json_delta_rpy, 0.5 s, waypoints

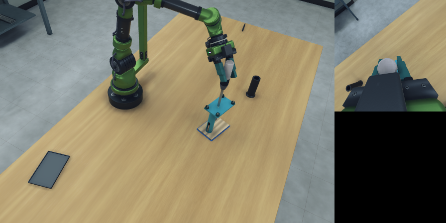R 460 36 1075, 57 -30 -77, -50 -87 -3, 37. Camera 613 -773 1724, -30 61 -74, 87 48 4

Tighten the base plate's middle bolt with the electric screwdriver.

{"arm": {"position": {"x": 2.6, "y": -3.5, "z": -1.6}, "grip": 0.29}}
